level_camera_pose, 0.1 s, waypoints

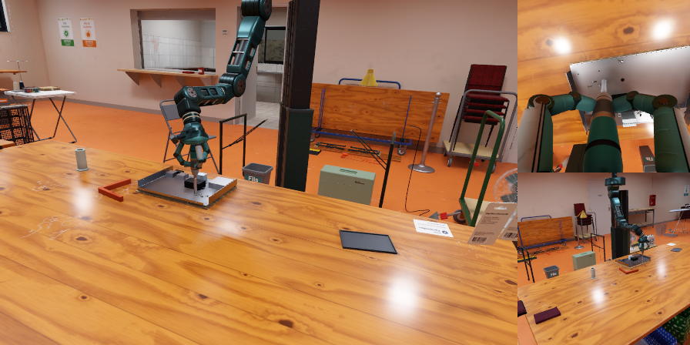R -206 373 1067, 2 100 1, -47 0 88, 24, tips 0 -21 135, 18 10 134, -16 9 133. Base. Camera 494, 2 34 94, 100 -5 0
R449593517502600501453500588024t500500500i500500500m500500500 B500500500

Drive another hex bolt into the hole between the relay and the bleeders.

R448593517502600501454500589009t500513488i486486486m510496496 B500500501
